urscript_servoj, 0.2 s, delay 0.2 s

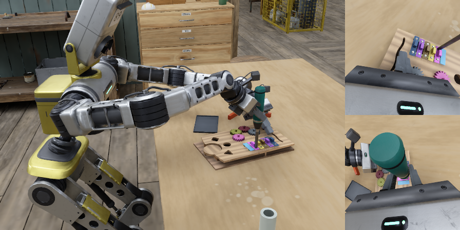R joints 108 27 -104 84 -97 46 -145, 622 -45 161, 62 36 -70, 50 -87 0, 33. L joints 74 20 -67 51 -83 50 -38, 683 60 43, 44 -64 -63, -82 -57 0, 0. Torso joints 243. Base. Camera 447 -1137 691, -9 90 -43, 100 8 -4
servoj([1.8897, 0.4785, -1.8130, 1.4678, -1.6970, 0.8095, -2.5379]) # right
rq_move(179) # right
servoj([1.2933, 0.3546, -1.1763, 0.8879, -1.4521, 0.8730, -0.6682]) # left
rq_move(255) # left
set_torso([0.243])
set_base([0.000, 0.000, 0.0000])

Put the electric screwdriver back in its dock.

servoj([1.8899, 0.4749, -1.8122, 1.4638, -1.6963, 0.8111, -2.5380]) # right
rq_move(252) # right
servoj([1.2922, 0.3501, -1.1793, 0.8793, -1.4532, 0.8763, -0.6700]) # left
set_base([0.000, 0.000, 0.0002])
